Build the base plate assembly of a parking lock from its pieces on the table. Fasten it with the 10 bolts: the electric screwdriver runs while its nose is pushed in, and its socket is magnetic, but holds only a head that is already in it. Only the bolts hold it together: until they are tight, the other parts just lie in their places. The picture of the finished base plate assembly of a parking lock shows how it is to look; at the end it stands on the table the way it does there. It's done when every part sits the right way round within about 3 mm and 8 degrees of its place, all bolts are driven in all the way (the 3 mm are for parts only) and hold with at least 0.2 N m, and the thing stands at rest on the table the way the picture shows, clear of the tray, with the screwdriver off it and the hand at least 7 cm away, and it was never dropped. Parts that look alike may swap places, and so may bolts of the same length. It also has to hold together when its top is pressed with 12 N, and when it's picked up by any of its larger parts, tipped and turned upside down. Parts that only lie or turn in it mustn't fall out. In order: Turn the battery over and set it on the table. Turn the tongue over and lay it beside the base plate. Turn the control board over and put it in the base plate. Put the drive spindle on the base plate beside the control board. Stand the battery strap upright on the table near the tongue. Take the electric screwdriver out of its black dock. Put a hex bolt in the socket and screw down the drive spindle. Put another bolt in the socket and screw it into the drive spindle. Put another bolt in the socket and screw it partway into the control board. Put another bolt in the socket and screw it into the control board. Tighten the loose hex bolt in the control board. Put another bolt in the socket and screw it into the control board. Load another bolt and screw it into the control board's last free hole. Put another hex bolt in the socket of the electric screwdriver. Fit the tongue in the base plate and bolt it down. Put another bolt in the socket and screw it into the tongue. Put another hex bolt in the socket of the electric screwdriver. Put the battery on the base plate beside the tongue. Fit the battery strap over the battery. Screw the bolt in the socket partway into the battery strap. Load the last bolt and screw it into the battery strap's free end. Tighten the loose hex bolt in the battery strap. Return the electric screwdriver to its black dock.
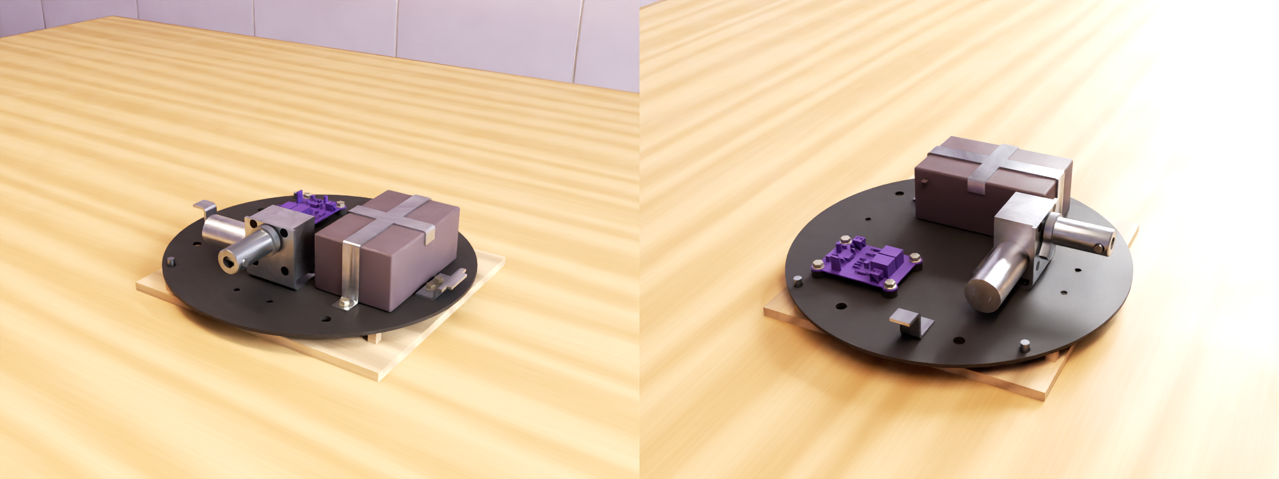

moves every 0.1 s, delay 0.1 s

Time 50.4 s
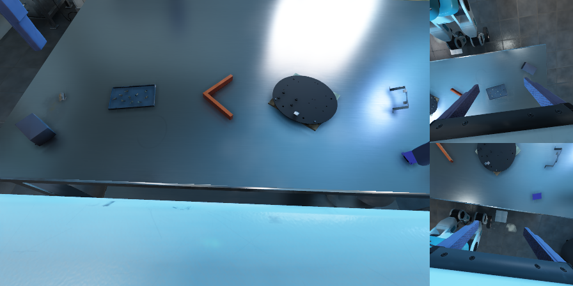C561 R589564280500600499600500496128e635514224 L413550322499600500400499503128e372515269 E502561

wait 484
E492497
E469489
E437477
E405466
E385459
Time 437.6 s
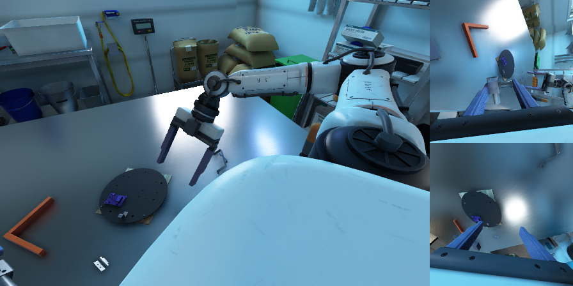C540 R474609348456584468579519441104e574538346 L405597281538559571527419552063e399538162 E438541

R531510538497524492500
R532510539496525493500
R533509540496525493500
R534510539497525494500e512502490
R533509537497524495500 Le500496501
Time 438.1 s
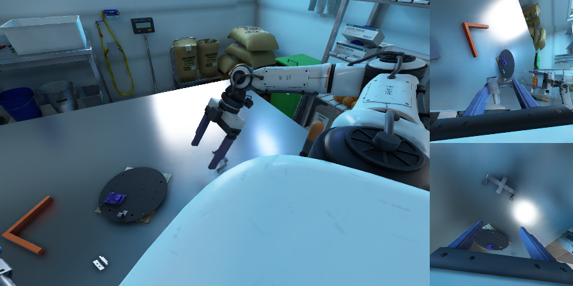C540 R490612368456588481548505412104e581538341 L405595281538559572527419552063e399537162 E438541

R528510530497521496500e507502493
R521512523498516497500
R513511515499510498500
R507508507500505499500
R503505503
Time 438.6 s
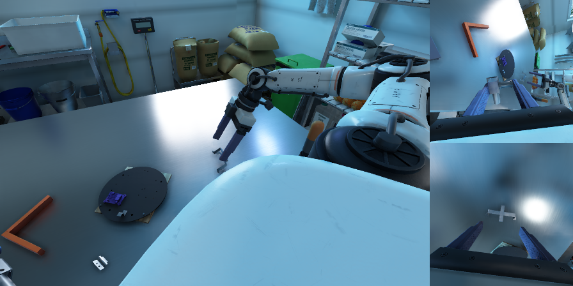C540 R502618382457590491518499402104e584539338 L405595281538559571527419552063e399536162 E438541

hold
hold
hold
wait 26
R500502500
R500504500
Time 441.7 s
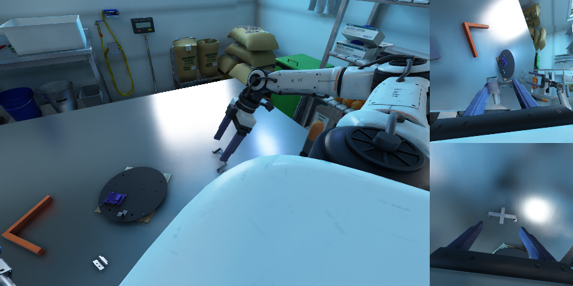C540 R502619382457590491518499402104e584539338 L405595281538559571527419552063e399536162 E438541

R501508500
R502513500
R502518500
R501520501
R500518501
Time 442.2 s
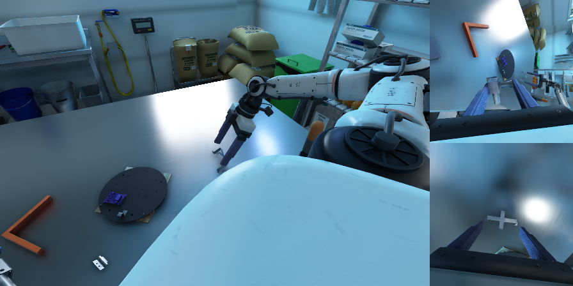C540 R502625382457590491518499402104e583539339 L405595281538559571527419552063e399536162 E438541

R500514500
R501509500
R501505500
hold
hold
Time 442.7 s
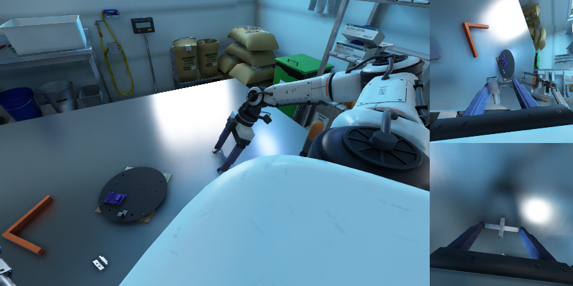C540 R503632383457590491518499402104e581539341 L405595281538559571527419552063e399536162 E438541

R500500500500500500460
R500500500500500500460
R500500500500500500460
hold
R500499500500500500460
R500499500500500500490
R500500499500500500490
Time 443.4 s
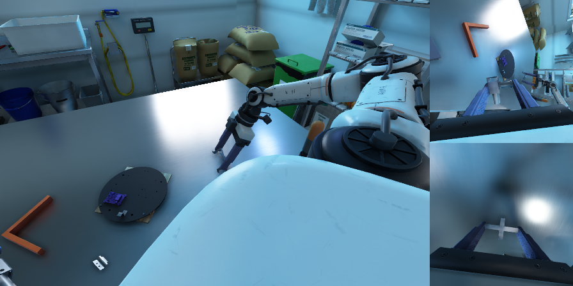C540 R503632383457590491518499402088e581539341 L405595281538559571527419552063e399536162 E438541

R500500499500500500490
hold
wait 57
R500498500 L501499496
R501494500 L501499489
R499489499 L501500478
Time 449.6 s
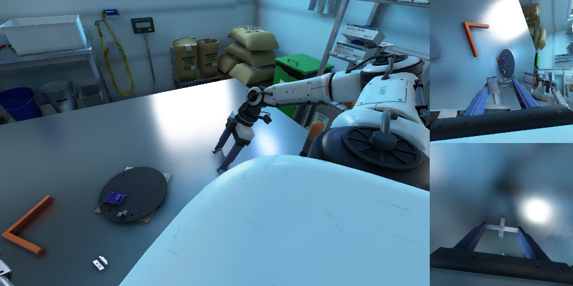C540 R503631382457590491518499402088e581539341 L405595280538559571527419552063e399536162 E438541

R496484496 L502501467
R494482489 L504501458
R490481481e509501492 L507500452500500499500
R485483472 L508501451
R482486465 L508503452
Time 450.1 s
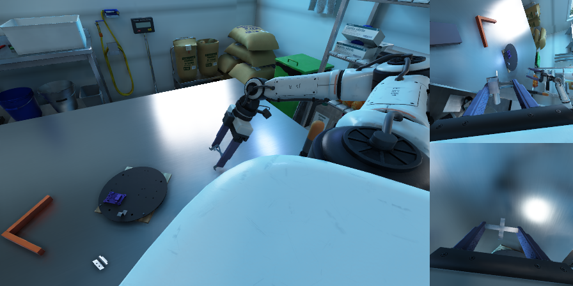C540 R499622376457590492518500402088e584538338 L407595259537559572527419552063e404536143 E438541

R481489460 L507504451
R480488459 L506503449
R478488460e500501500 L505501448
R476488461 L505501448e533499466
R475489462e492501508 L505501452
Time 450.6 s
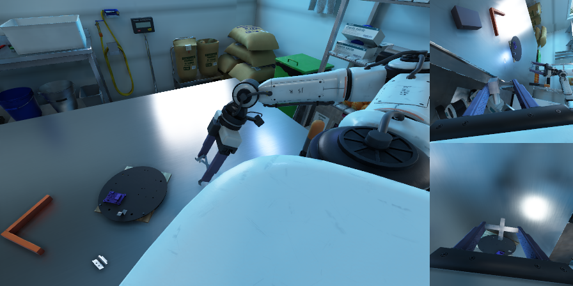C540 R488615354457590492518500402088e586536336 L411597231537559572527419552063e419538120 E438541

R476491462 L505501457
R477491461 L504502468
R478488460 L502501480
R478489461 L501501490
R478489463
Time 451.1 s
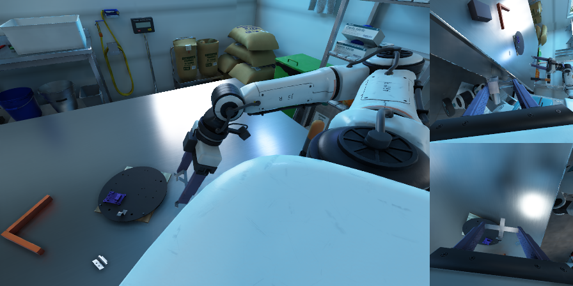C540 R475609332457590492518500402088e579537342 L413598213537559572527419552063e434538108 E438541

R480490466 L500499499
R482491470
R487494479
R493497490
R498499496
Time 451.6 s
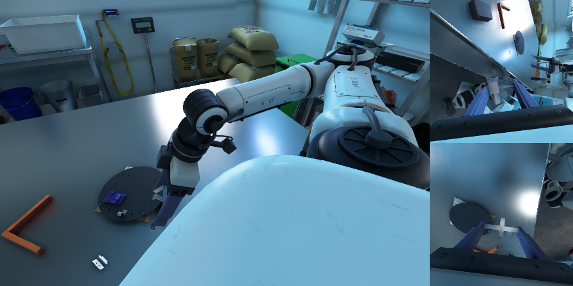C540 R465604317457590492518499402088e564538351 L413598213538559571527419552063e434538108 E438541

hold
R500500500
hold
hold
hold
hold
hold
hold
hold
R500500500
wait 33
R499500500 L500499499 B500500504
R496500498500499500500 L501499496500499500500 B500500512
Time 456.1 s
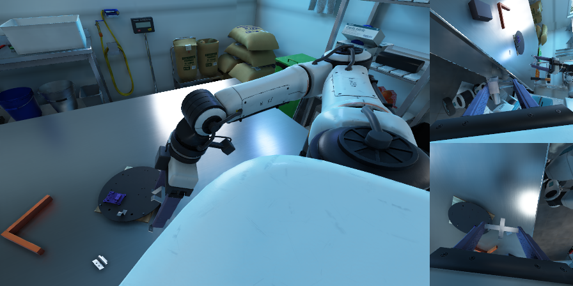C540 R465604316457590491518499402088e563538351 L413598213538559571527419552063e434538108 E438541

R492500495500497500500 L501499491500497500500 B500500523
R489500493500496500500e483497507 L501499487500496500500 B500500534
R487500492500496500500 L502499485501496500500 B500500543
R486500492500496500500 L503500485501496500500e519502490 B500500550
R488500493500496500500e482500505 L503500486500496499500 B500500558
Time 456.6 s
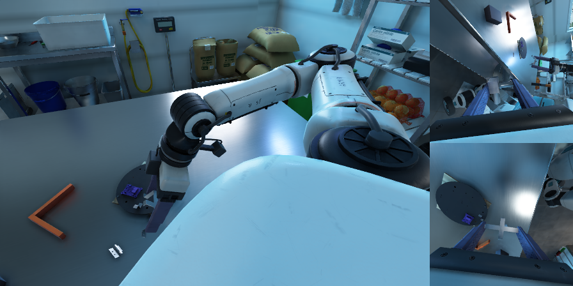C540 R459606313458590488524499403088e551539356 L413599206533559574524419554063e445539102 E438541

R489498494500497500500 L502498488500497499500e515503493 B500500565
R490499494500497501500e485498504 L502498489500497500500 B500500570
R492500494500497501500 L502499490 B500500573
R494499496 L501498493500498500500 B500500575
R496501497500499500500 L501500495 B500500577
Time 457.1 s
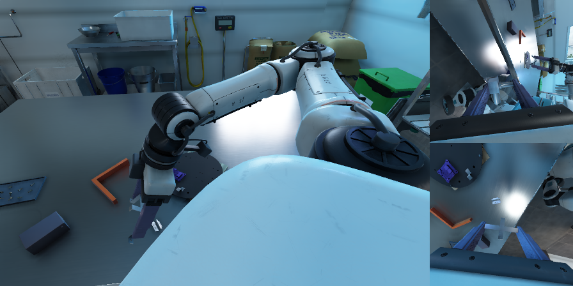C540 R454605310458590486530499404088e548538356 L414598201529559575521419555063e449538101 E438541

R497500498 L501499497 B500500577
B500500575
R502499501 L500499501 B500500571
R504499503 L500499504 B500500566
R505500504500501500500 L499499506500502500500 B500500561
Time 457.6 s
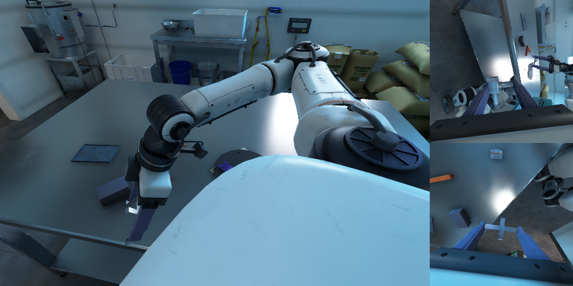C540 R453605309458590486530499405088e543538357 L415599200528559576520419556063e453538099 E438541

R507500504500502500500 L499499507500503500500 B500500554
R509500505500503500500 L498499509500503500500 B500500546
R511500506500504500500 L498499511500503500500 B500500537
R512500508500504500500 L498499513500503500500 B500500527
R513500508500504500500 L498499514501504500500 B500500517
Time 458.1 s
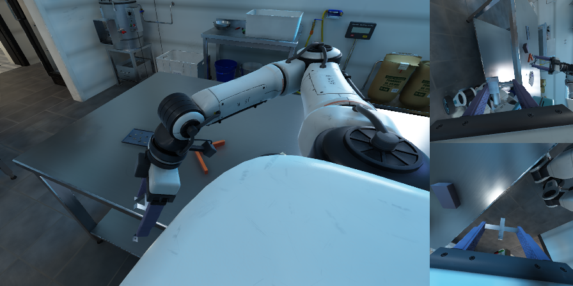C540 R457605312458590488526499403088e552538355 L414599204532559574523419555063e445538103 E438541

R514500508500504500500 L498499515501504499500 B501500508
R513500508500504500500 L498499514500504499500 B507500501
R511500506500503500500 L499499512500503500500 B519500499
R506501504500502499500 L498499508500502500500 B533500499
R502501502 L498500504 B546500500
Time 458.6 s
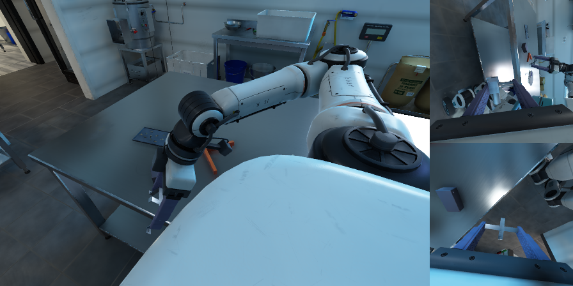C540 R464604316456590491519499402088e562538352 L413598212537559572526419552063e435539108 E438541

R500501501 B554500500
B557500499
L500499500 B555500499
L500499500 B550500499
B542500500
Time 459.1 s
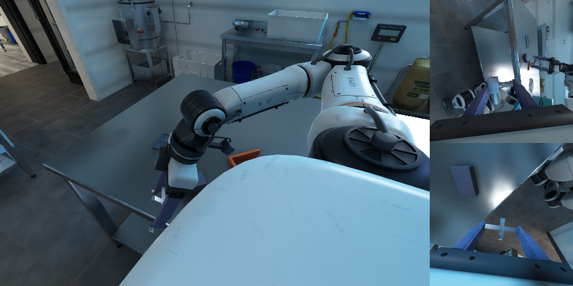C540 R465605316458590491518499402088e563538351 L413599213538559572527419552063e434539108 E438541

B530500500
B515500500
R502499500 B503500498
R503499501500501501500 L502498500 B499500494
R504500503 L500499504500501500500 B499500489
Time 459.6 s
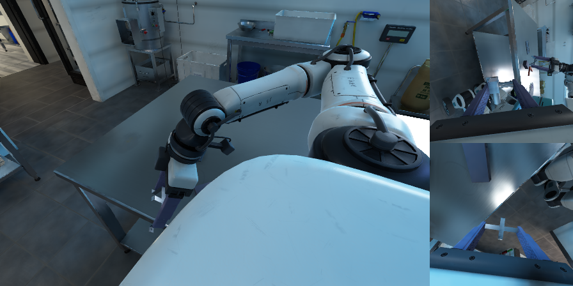C540 R465605316458590491518499402088e563538351 L413599213538559572527419552063e434539108 E438541

R504501505499501500500 L499499507500502500500 B500500483
R506500505499502499500 L499499508500503500500 B500500477
R508500506500503499500 L500499509500503500500 B501500471
R507500506500502500500 L500499509500502500500 B501500466
R507501506499502500500 L499499509500502500500 B501500461
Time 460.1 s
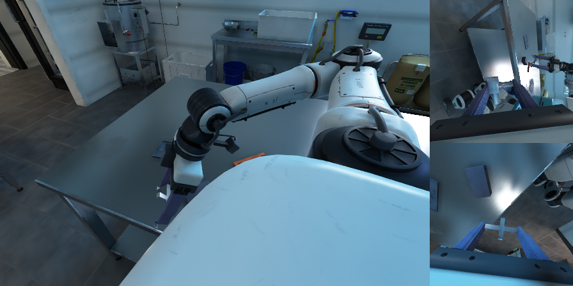C540 R468605319458590492515498401088e567538350 L413599216541559570529419551063e430539111 E438541

R507500506499502499500 L500498508500503500500 B500500456
R507500506499502499500 L500498508e491496507 B500500450
R507500505500502500500e510501494 L500499508500502500500 B500500446
R507501505500502500500 L500499508500502500500e492498507 B500500442
R506500504499502500500e508502495 L500499507501502500500 B500500438
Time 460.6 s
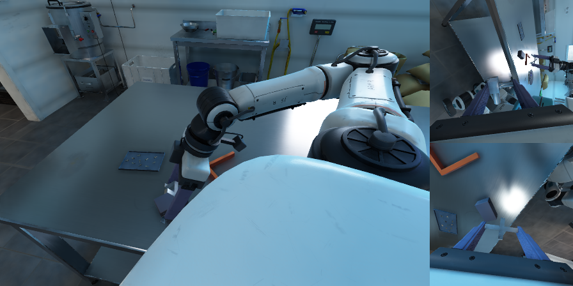C540 R472605322458590493511497401088e573537346 L412599221544559568531419550063e425539115 E438541

R506500504499502500500 L500498506e494498506 B500500433
R506500504e508502495 L501499506500502500500 B500500430
R506500504500501499500 L500498506 B500500428
R505500503 L500499505500501500500 B500500425
R504500503500501500500 L500498504e496496504 B500500422
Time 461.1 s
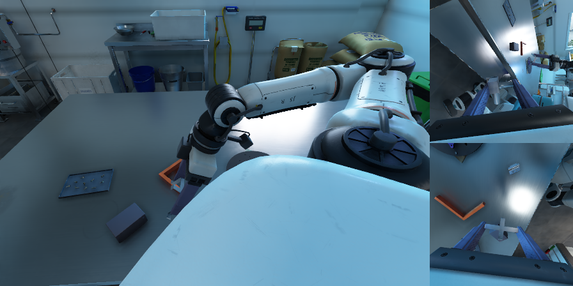C540 R475605324458591493508496400088e581537341 L413598225546559566533419549063e418538122 E438541

R504501503500502500500e506500496 L501499504500501500500 B500500420
R504501502 L500500503500501500500 B500500419
R503500501 L500500502 B500500419
R502499501 L500498502 B500500418
B500500417
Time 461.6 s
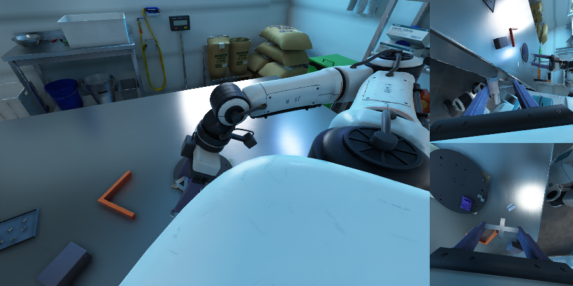C540 R477605326458591494506496400088e584537339 L412599227547559565534419548063e416538124 E438541

R501500501 L501499501500501500500 B500500417
B500500418
R500500500 L500499499 B500500419
R499500499 L500499498500499500500 B500500421
R498500498 L500499498 B500500423
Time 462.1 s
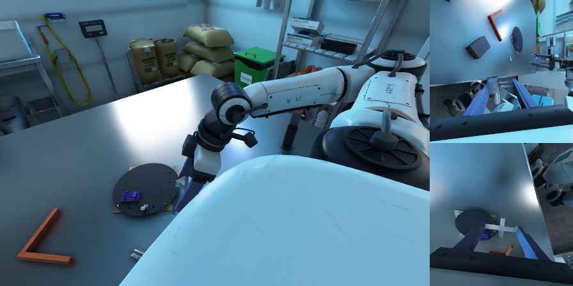C540 R477605326458590494506496400088e580537341 L413598227548559565534419548063e418538121 E438541

R498500498 L500499497501499500500 B500500425
R498500498500499500500 L500499496 B500500427
R497500498 L500499496500499500500 B500500430
R496500498500499500500 L500499496500498500500 B500500434
R495499497500499500500 L500499495 B500500438
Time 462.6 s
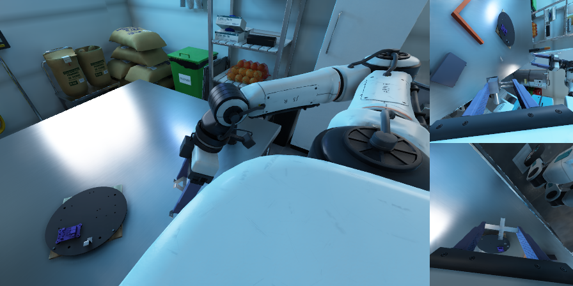C540 R476605325458590493507496400088e578537343 L413599226547559566534419548063e420538119 E438541

R495499496501499500500 L500499494500498500500 B500500441
R495500496501498500500 L499499494 B500500445
R495500496500498500500 L500499494500498500500 B500500451
R494500496500498501500 L500499493 B500500456
R493499495 L500499492501498499500 B500500460
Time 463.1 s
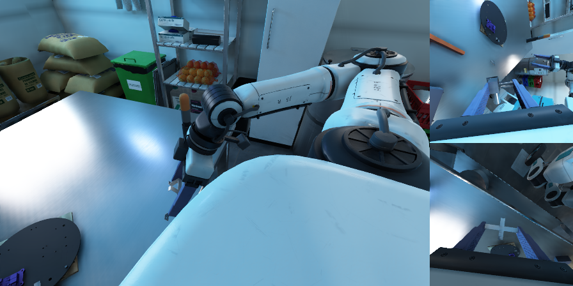C540 R473605323458590492510496401088e576537345 L413599222544559567532419550063e422538117 E438541

R494499495501498500500 L500499492501498499500 B500500465
R494500495501498500500 L500499491500498500500 B500500471
R493500494500498500500 L500499491500497500500 B500500477
R493499493500498500500 L500498491500497500500 B500500483
R493499494501498501500 L501499491500498500500 B500500489
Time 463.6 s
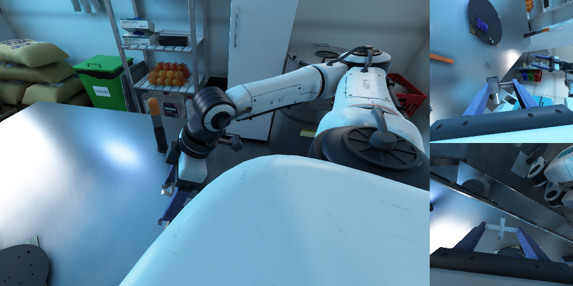C540 R469605320458590492514497401088e569538349 L412599218541559570529419551063e429539112 E438541

R492499494501497501500 L501499491500498500500 B500500494
R493500494 L501499491500497500500
R495500495500498500500 L500499492
R497499496 L500499495500499500500
R498499498 L500499497
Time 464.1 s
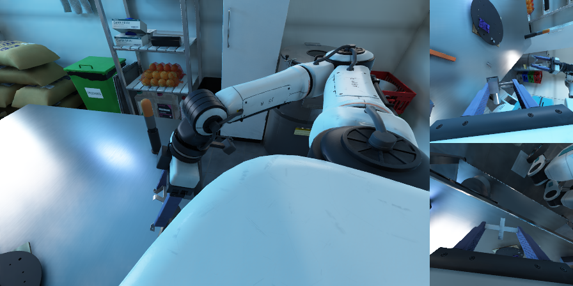C540 R466605317458590491518498402088e564538351 L413599213538559571528419552063e433539108 E438541

hold
hold
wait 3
L500500500
hold
hold
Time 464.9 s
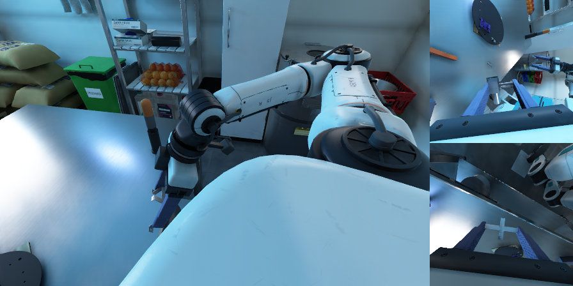C540 R465605316458590491518498402088e563538351 L413599213538559571527419553063e434539108 E438541

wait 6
E512501
E536502
E568504
E599505
E624506
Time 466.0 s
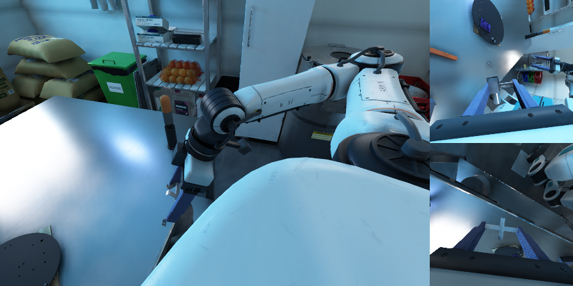C541 R482604321457590499499498400088e584538338 L411599229550559563537419547063e413538122 E449541

E640507
E645507
E638507
E620506
E591505
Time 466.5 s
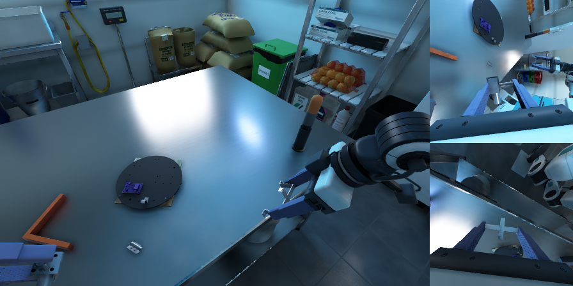C543 R549604309468590529431498428088e635537251 L435598290580559512559419509063e363538211 E492543

E557503
hold
hold
hold
hold
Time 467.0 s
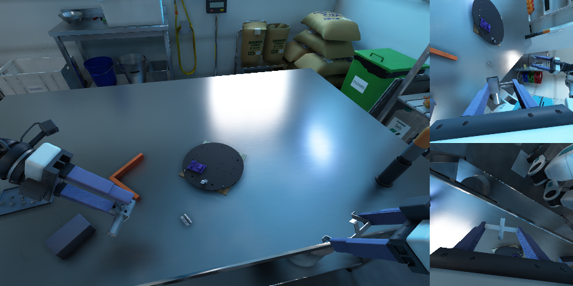C544 R568603293476590536415498448088e636537215 L452598305580559491559419493063e363537247 E507544

hold
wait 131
L502499501500500501500
L505500504501501502500
L511502509502501504500
L517504514503501507500
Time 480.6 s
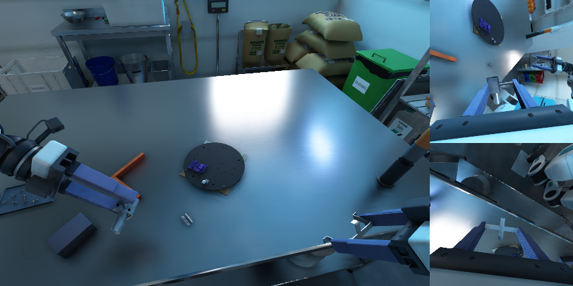C544 R568603293476590536415499448088e636537215 L455598307578562491562422492063e364537251 E507544

L523506518504503510500
L527508521505503511500
L529508523505503512500
L530507525505503512500
L530507524505503512500
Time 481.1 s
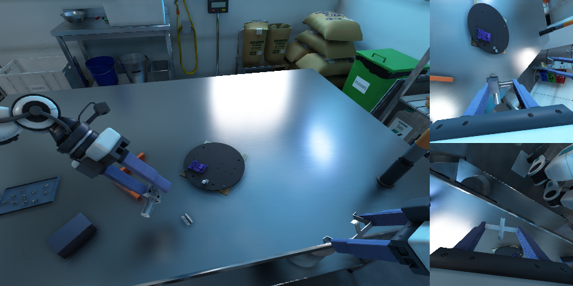C544 R568603293476590536415499448088e636537215 L468603317563577492575436482063e370536269 E507544

L528506524505504512500e533487542
L528506523505504512500
L530506522505504512500
L530507522504504512500
L528506524504504512500
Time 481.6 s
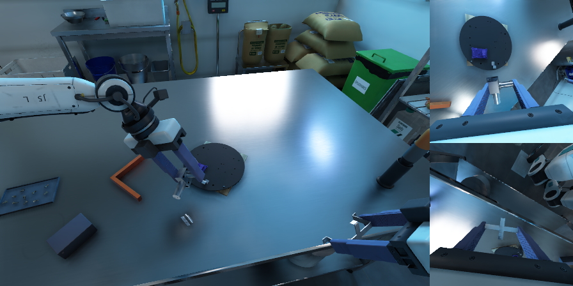C544 R568604293476590536415499448088e636537215 L485608330543590495586458471063e391531293 E507544

L527506524504504512500
L527507523504504512500
L527507523504504512500
L528507524503505512500
L527507523503505512500
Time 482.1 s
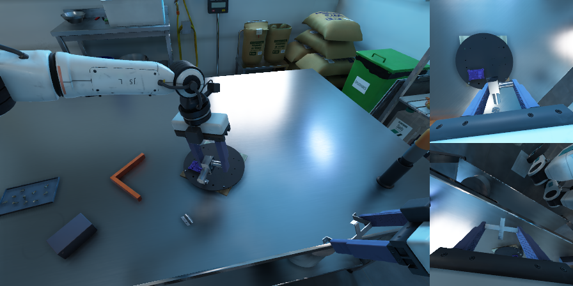C544 R568604293476590536415499448088e636537215 L500612344519598498591481462063e421528307 E507544

L525509521503504511500
L519511517503503509500
L513513511502502506500
L507513507501502503500
L502511503501501502500
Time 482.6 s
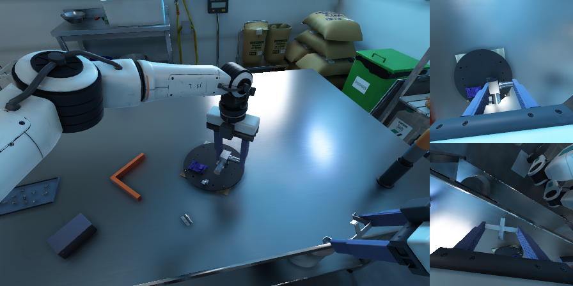C544 R568604293476590536415498448088e636537215 L511619353502600500590498456063e450533309 E507544

L500506502
L500501500500500500500
hold
hold
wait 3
L500499500
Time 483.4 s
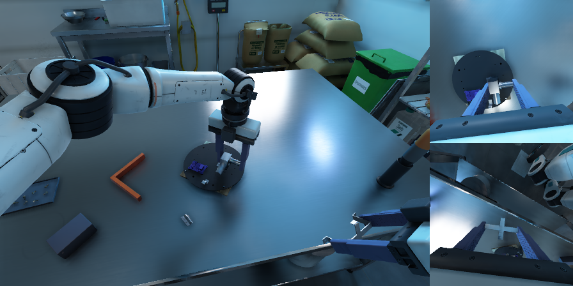C544 R568604293476590536415498448088e636537215 L512621354501600501589499455063e453535309 E507544

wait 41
L500500500
L499503501
L499505501
L499506500
L499505499
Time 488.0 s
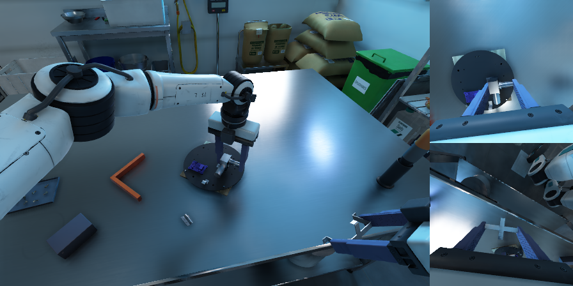C544 R568604293476590536415498448088e636537215 L511624354501600501589499455063e453537309 E507544

hold
L500500500
L500499500
hold
hold
hold
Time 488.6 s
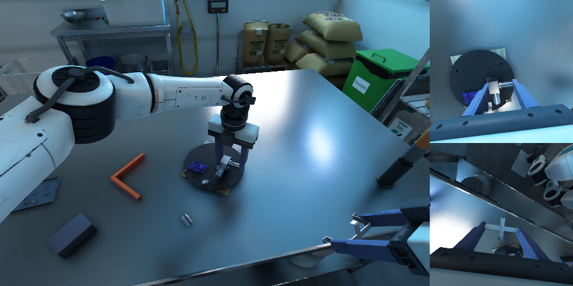C544 R568604293476590536415498448088e636537215 L511625354501600501589499455063e453537309 E507544

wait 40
L500499500
L500500501
L500501502
L501502501
hold
L500500500
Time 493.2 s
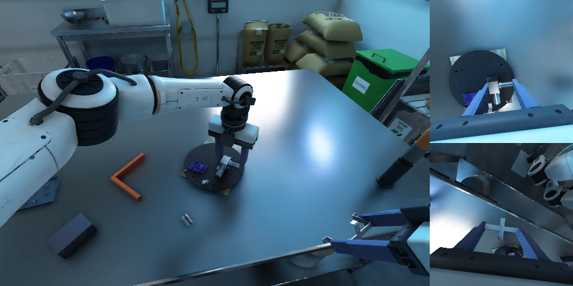C544 R568604293476590536415498448088e636537215 L512626354501600500589499455063e454538308 E507544

hold
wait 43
L500498500500500500514
L500498500500500500511
hold
hold
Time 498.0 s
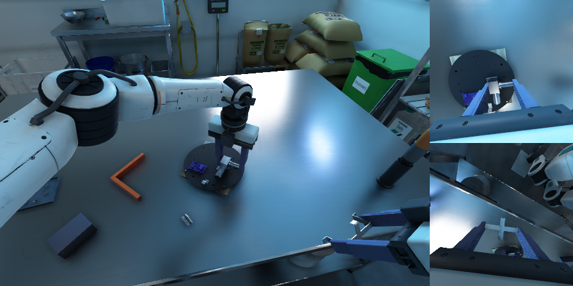C544 R568604293476590536415498448088e636537215 L511626354501600500590499456074e454538308 E507544

hold
L500500500
L500498500
L500496499
L500495499
